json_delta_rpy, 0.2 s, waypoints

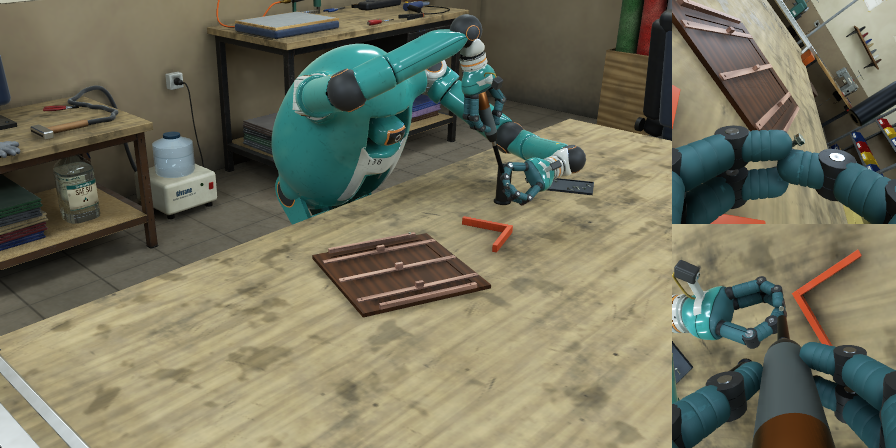R 545 -75 292, 16 28 -95, -20 -93 -31, 21, tips 0 -20 145, 12 17 146, -12 19 146. L 574 -27 118, -21 -97 -14, -64 2 77, 0, tips 0 5 129, 12 -4 130, -12 -5 130. Base. Camera 1552 -1543 813, -66 63 -41, 69 72 -1

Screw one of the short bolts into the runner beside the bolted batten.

{"right": {"position": {"x": 0.0, "y": 0.0, "z": -5.0}, "rotation": {"roll": 0.2, "pitch": 0.0, "yaw": 0.0}, "grip": 0.04, "thumb": {"thumb_x": 0.0, "thumb_y": 14.0, "thumb_z": -5.2}, "index": {"index_x": 0.0, "index_y": -10.6, "index_z": -3.5}, "middle": {"middle_x": 0.0, "middle_y": -13.6, "middle_z": -4.5}}, "left": {"position": {"x": -0.4, "y": -0.4, "z": 0.0}, "thumb": {"thumb_x": 0.0, "thumb_y": -1.0, "thumb_z": -0.4}, "index": {"index_x": 0.0, "index_y": 1.0, "index_z": -0.5}, "middle": {"middle_x": 0.0, "middle_y": 1.0, "middle_z": -0.4}}, "base": {"forward": 0.1, "left": -0.2, "turn_left": 0.0}}
